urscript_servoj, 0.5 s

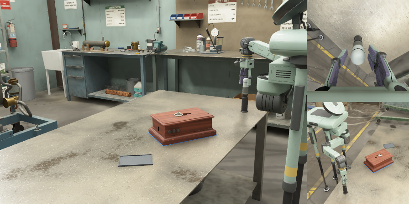R joints 97 106 -82 67 -78 104 -78, 508 -538 959, 0 0 -100, 76 -65 0, 58. Torso joints 588. Base. Camera -55 1309 1359, 55 -79 -27, -82 -57 -3
servoj([1.6975, 1.8583, -1.4291, 1.1652, -1.3539, 1.8132, -1.3545])
rq_move(133)
set_torso([0.588])
set_base([0.000, 0.000, 0.0000])

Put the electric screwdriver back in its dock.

servoj([1.6265, 1.9586, -1.3981, 0.9921, -1.3222, 1.9229, -1.4265])
